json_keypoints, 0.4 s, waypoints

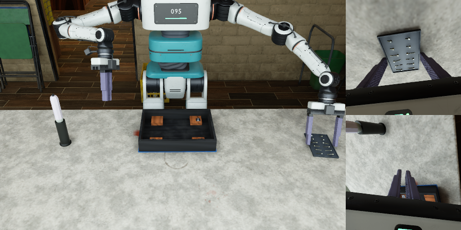R 458 -298 149, 43 0 -90, -80 47 -38, 12. L 605 592 18, 42 -5 -91, 12 99 0, 96. Base. Camera 1538 -31 781, -83 1 -56, 1 100 0
{"right": {"points": [407.2, -298.1, 257.7, 471.1, -306.0, 155.2, 445.4, -291.0, 143.1]}, "left": {"points": [554.3, 597.6, 126.2, 611.9, 649.3, 17.8, 597.8, 534.3, 17.4]}, "base": [0.0, 0.0, 0.000]}

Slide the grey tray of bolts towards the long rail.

{"right": {"points": [407.2, -297.9, 257.9, 471.2, -305.8, 155.4, 445.5, -290.8, 143.2]}, "left": {"points": [554.2, 596.8, 130.2, 611.1, 643.3, 21.6, 598.5, 538.3, 21.5]}}
